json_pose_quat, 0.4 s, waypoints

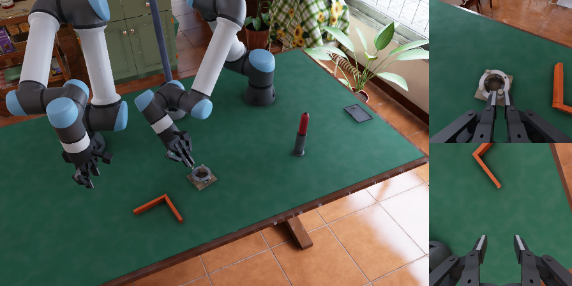R 430 -400 962, 1 0 -100, 87 -50 0, 46. L 389 -65 848, 57 32 -75, 50 -86 1, 11. Camera 1264 -281 1825, -66 25 -71, 38 92 -4
{"right": {"position": [0.430, -0.400, 0.962], "rotation": [0.001, -0.866, -0.500, -0.003], "gripper": 0.046}, "left": {"position": [0.389, -0.065, 0.848], "rotation": [0.086, -0.904, -0.247, -0.339], "gripper": 0.011}}

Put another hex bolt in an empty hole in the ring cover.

{"right": {"position": [0.431, -0.400, 0.962], "rotation": [0.003, -0.865, -0.501, 0.000]}, "left": {"position": [0.390, -0.065, 0.842], "rotation": [0.086, -0.905, -0.244, -0.337], "gripper": 0.007}}
